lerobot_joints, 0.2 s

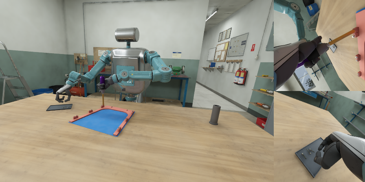R joints 41 25 -29 90 15 -70 58, 626 -226 32, 14 26 -96, 91 -42 2, 0, tips 17 37 106, 19 57 108, 6 44 74. L joints 71 40 -81 110 38 -20 -50, 551 5 152, 87 -32 -38, 36 93 5, 0, tips 65 -96 78, 21 -30 75, 5 -27 62. Torso joints 249. Base. Camera 1187 598 353, -89 -40 -24, -42 91 4
{"right_j1.pos": 41.0, "right_j2.pos": 25.3, "right_j3.pos": -29.3, "right_j4.pos": 89.8, "right_j5.pos": 15.1, "right_j6.pos": -69.9, "right_j7.pos": 58.5, "right_grip.pos": 0, "right_thumb_x.pos": 17.4, "right_thumb_y.pos": 36.8, "right_thumb_z.pos": 106.4, "right_index_x.pos": 18.6, "right_index_y.pos": 57.3, "right_index_z.pos": 107.8, "right_middle_x.pos": 6.4, "right_middle_y.pos": 43.8, "right_middle_z.pos": 74.1, "left_j1.pos": 70.6, "left_j2.pos": 39.8, "left_j3.pos": -81.1, "left_j4.pos": 110.4, "left_j5.pos": 38.3, "left_j6.pos": -20.0, "left_j7.pos": -49.7, "left_grip.pos": 0, "left_thumb_x.pos": 65.5, "left_thumb_y.pos": -96.3, "left_thumb_z.pos": 78.1, "left_index_x.pos": 20.9, "left_index_y.pos": -29.5, "left_index_z.pos": 75.3, "left_middle_x.pos": 5.0, "left_middle_y.pos": -26.7, "left_middle_z.pos": 62.3, "t1.pos": 248.9, "forward.pos": 0.0, "left.pos": 0.0, "turn_left.pos": 0.0}

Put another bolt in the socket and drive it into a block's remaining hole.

{"right_j1.pos": 41.1, "right_j2.pos": 25.2, "right_j3.pos": -29.3, "right_j4.pos": 89.7, "right_j5.pos": 15.1, "right_j6.pos": -69.9, "right_j7.pos": 58.4, "right_grip.pos": 0, "right_thumb_x.pos": 17.4, "right_thumb_y.pos": 37.3, "right_thumb_z.pos": 106.9, "right_index_x.pos": 18.2, "right_index_y.pos": 57.2, "right_index_z.pos": 108.4, "right_middle_x.pos": 6.3, "right_middle_y.pos": 43.3, "right_middle_z.pos": 73.5, "left_j1.pos": 69.6, "left_j2.pos": 39.9, "left_j3.pos": -80.9, "left_j4.pos": 110.1, "left_j5.pos": 37.2, "left_j6.pos": -19.5, "left_j7.pos": -50.1, "left_grip.pos": 0, "left_thumb_x.pos": 64.6, "left_thumb_y.pos": -95.4, "left_thumb_z.pos": 80.1, "left_index_x.pos": 21.5, "left_index_y.pos": -30.0, "left_index_z.pos": 67.1, "left_middle_x.pos": 5.5, "left_middle_y.pos": -32.3, "left_middle_z.pos": 57.4, "t1.pos": 248.6, "forward.pos": 0.0, "left.pos": 0.0, "turn_left.pos": 0.0}
